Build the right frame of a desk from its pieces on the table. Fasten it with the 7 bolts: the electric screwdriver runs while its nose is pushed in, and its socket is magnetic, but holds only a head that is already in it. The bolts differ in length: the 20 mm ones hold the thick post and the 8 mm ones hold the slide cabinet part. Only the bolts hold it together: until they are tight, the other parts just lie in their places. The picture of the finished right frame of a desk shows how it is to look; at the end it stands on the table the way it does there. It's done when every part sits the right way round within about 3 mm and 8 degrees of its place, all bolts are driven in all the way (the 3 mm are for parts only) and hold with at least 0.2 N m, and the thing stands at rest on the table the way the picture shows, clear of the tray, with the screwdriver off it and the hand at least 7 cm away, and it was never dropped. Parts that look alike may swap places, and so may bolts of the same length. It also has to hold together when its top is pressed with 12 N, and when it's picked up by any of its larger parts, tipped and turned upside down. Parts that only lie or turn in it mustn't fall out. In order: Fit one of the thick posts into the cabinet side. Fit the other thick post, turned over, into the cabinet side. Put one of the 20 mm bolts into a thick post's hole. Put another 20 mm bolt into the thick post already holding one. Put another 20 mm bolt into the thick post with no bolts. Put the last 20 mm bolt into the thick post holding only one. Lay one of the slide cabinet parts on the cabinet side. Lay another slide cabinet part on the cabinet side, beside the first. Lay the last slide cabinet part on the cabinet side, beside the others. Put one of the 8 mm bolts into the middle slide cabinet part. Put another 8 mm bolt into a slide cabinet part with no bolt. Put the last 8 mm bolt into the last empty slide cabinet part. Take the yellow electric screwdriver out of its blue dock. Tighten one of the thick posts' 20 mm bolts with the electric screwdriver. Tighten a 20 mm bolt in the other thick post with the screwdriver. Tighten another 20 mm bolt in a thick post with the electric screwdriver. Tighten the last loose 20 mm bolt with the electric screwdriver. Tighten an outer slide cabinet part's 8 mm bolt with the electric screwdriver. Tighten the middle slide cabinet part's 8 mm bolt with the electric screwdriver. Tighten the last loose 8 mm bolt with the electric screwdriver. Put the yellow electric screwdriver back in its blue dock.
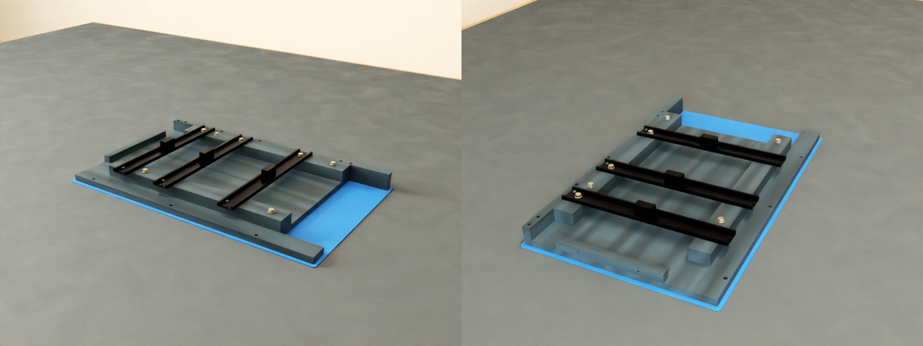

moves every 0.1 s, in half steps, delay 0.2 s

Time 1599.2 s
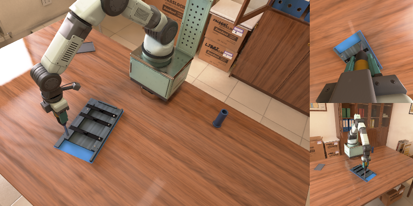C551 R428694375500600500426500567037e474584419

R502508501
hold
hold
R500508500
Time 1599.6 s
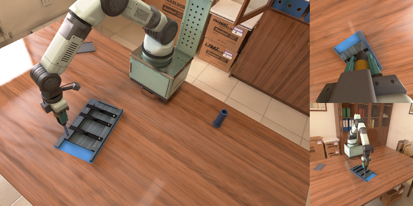C551 R428694375500600500426500567037e474584419

hold
hold
hold
R501508503
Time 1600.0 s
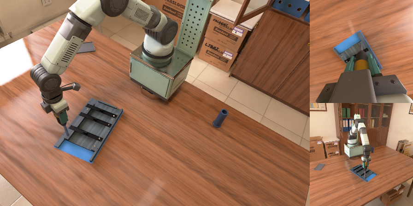C551 R428694375500600500426500567037e474584419

hold
hold
R500508500
hold
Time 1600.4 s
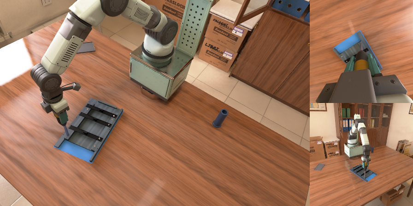C551 R428694375500600500426500567037e474584419

hold
R502508501
hold
hold
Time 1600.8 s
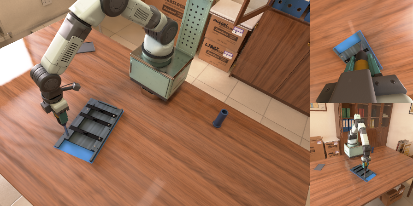C551 R428695375500600500426500567037e474584419

R500508500
hold
hold
R502508501
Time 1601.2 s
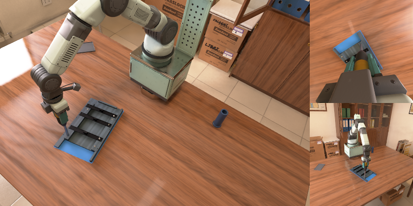C551 R428695375500600500425500567037e473584419

hold
hold
hold
hold
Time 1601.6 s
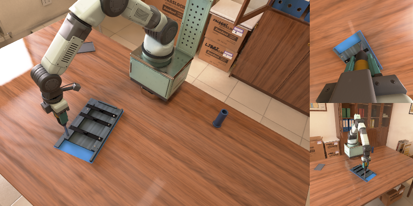C551 R428695375500600500426500567037e474584419

hold
hold
hold
hold
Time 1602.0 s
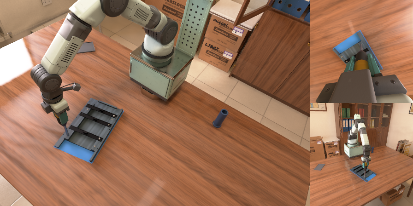C551 R428695375500600500426500567037e474584419

hold
hold
hold
hold
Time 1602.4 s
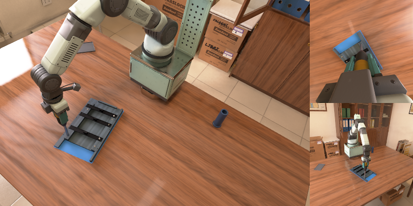C551 R428695375500600500426500567037e474584419

hold
hold
hold
hold
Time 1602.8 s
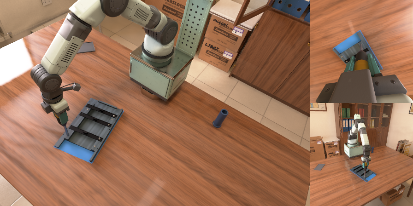C551 R428695375500600500426500567037e474584419

R500504500
R502496501
R502486501
R507478499
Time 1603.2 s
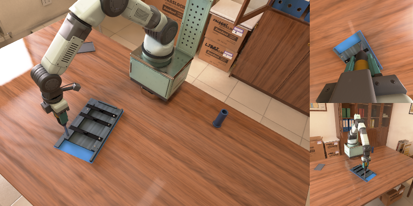C551 R428694375500600500426500567037e474584419

R518466493
R538468483
R561478474
R580486465
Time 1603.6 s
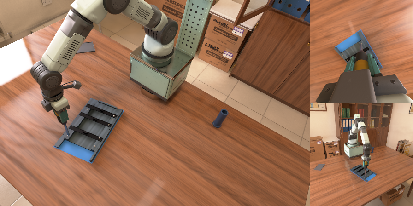C551 R431690374500600500426500567037e477580419

R591492460
R588498461
R580504465
R560506476
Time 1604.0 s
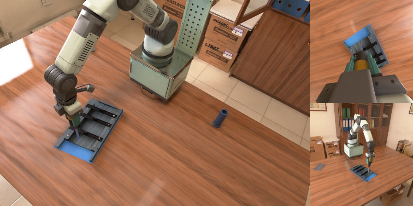C551 R447688367500600500426500567037e487576416

R539506484
R519504491
R506502496
hold
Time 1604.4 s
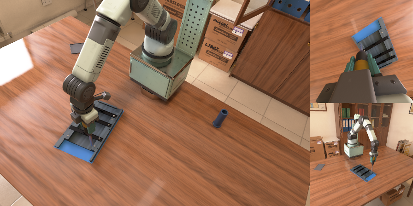C551 R459689362500600500426500567037e491576414

hold
hold
R500498500
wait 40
R502498501
R505500504
R506502507
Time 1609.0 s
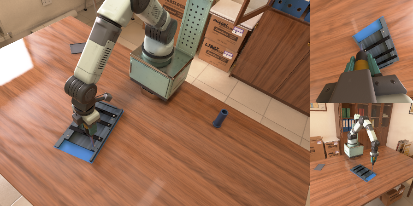C551 R459690362500600500426500567037e491576413

R506504507
R505502504
R504502502
hold
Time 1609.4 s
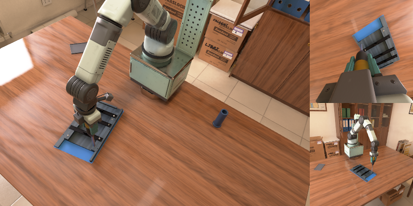C551 R460691363500600500426500567037e492576414

hold
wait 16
R498498499
hold
hold
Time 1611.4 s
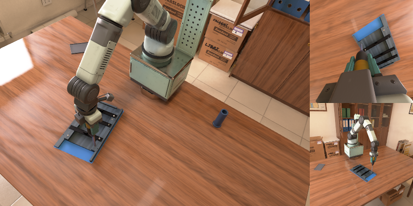C551 R460691363500600500426500567037e492576413

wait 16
R500502500
R500506500
R500506500
R500506500
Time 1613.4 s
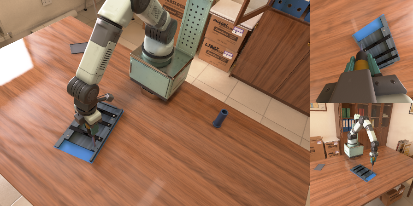C551 R460692363500600500426500567037e492577413

R500506500
R500506500
hold
R500506500
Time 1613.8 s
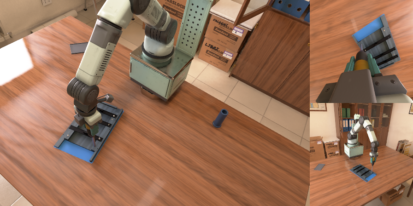C551 R460692363500600500426500567037e491577413

hold
hold
R502506501
hold
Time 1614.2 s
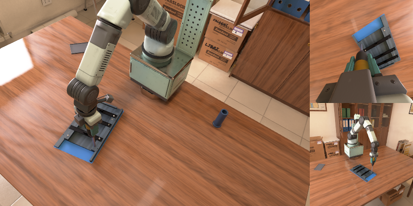C551 R460693363500600500426500567037e491577413

R500508500
hold
hold
hold
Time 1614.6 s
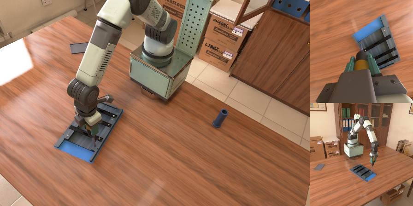C551 R460693363500600500426500567037e491578412

hold
hold
hold
hold
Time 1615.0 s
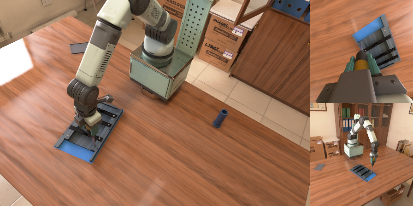C551 R460693363500600500426500567037e491578412

hold
hold
hold
hold
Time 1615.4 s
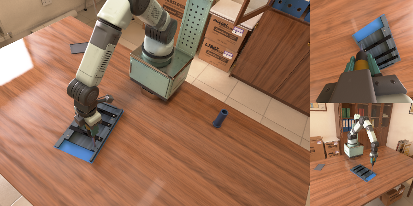C551 R460693363500600500426500567037e491578412

R501506503
hold
R500506500
R500506500
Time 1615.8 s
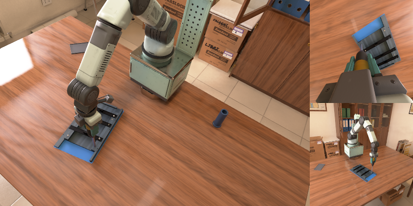C551 R460693363500600500426500567037e491577413

R500508500
hold
hold
hold
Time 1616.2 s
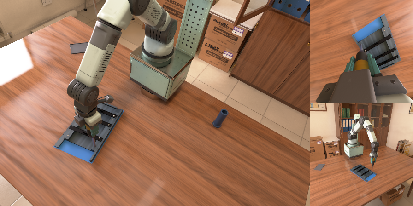C551 R460694363500600500426500567037e491578412

hold
hold
hold
R502508501
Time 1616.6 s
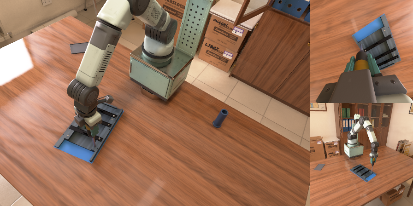C551 R460694363500600500426500567037e491578412

hold
hold
hold
hold
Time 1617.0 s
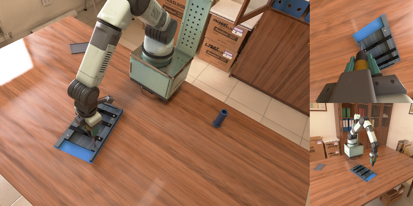C551 R460694363500600500426500567037e491578412

R499506502
hold
hold
R500508500
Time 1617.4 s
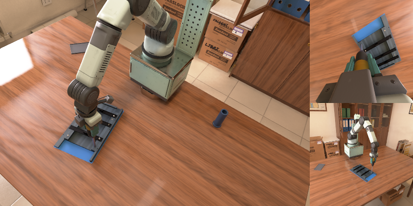C551 R460694363500600500426500567037e491578412

hold
hold
hold
hold
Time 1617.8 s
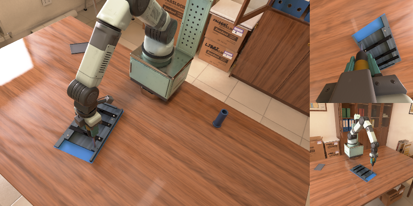C551 R460694363500600500426500567037e491578412

hold
hold
hold
hold
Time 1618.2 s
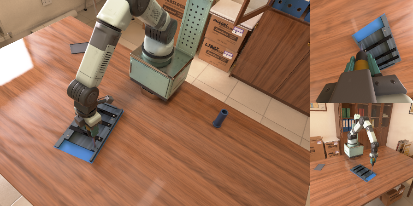C551 R460694363500600500426500567037e491578412

R502508501
hold
hold
hold
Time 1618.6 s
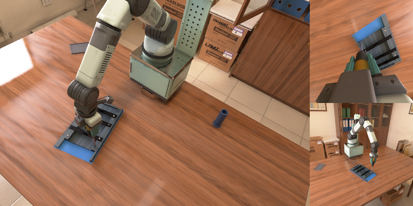C551 R460694363500600500426500567037e491578412

hold
hold
hold
hold
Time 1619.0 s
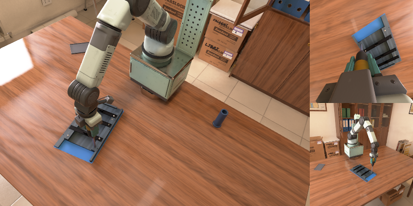C551 R460695363500600500426500567037e491578412

hold
R500508500
hold
hold
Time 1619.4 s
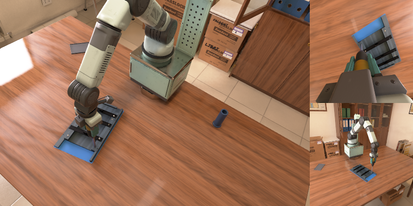C551 R460695363500600500426500567037e491578412

hold
hold
hold
hold
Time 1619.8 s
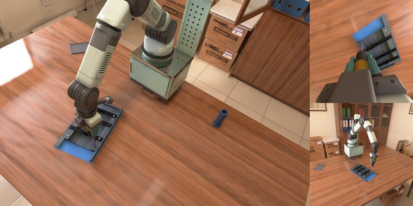C551 R460695363500600500426500567037e491578412

hold
hold
hold
hold
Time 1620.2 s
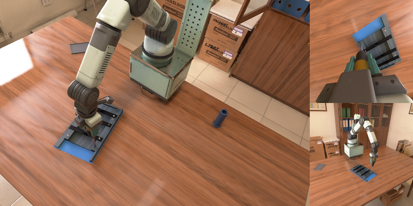C551 R460695363500600500426500567037e491578412

hold
hold
hold
hold
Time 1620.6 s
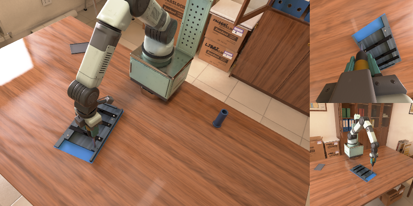C551 R460695363500600500426500567037e491578412

hold
hold
hold
hold
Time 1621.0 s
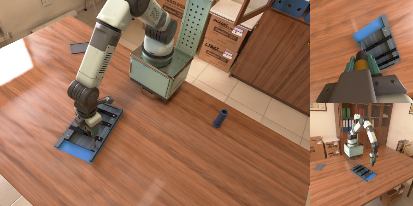C551 R460695363500600500426500567037e491578412

hold
hold
hold
hold
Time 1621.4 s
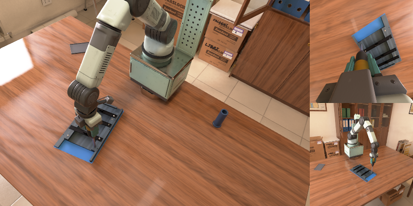C551 R460695363500600500426500567037e491578412

hold
hold
hold
hold
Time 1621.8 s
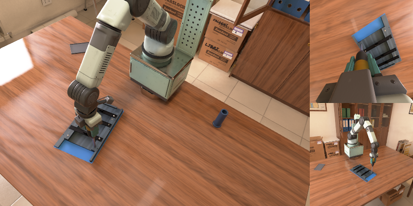C551 R460695363500600500426500567037e491578412

hold
hold
hold
hold
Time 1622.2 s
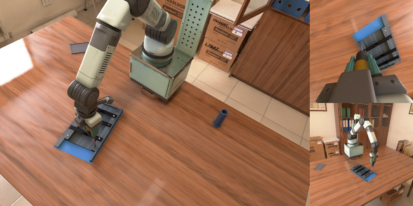C551 R460695363500600500426500567037e491578412

hold
hold
hold
hold
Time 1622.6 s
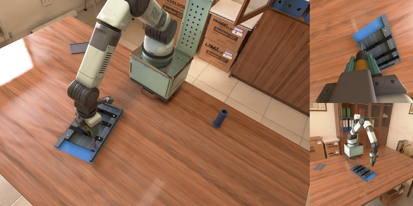C551 R460695363500600500426500567037e491578412

hold
hold
hold
hold
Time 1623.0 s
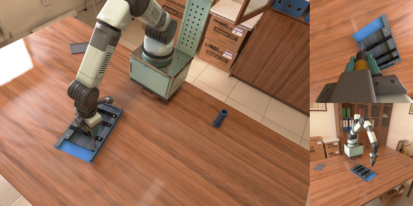C551 R460695363500600500426500567037e491578412

hold
hold
hold
hold
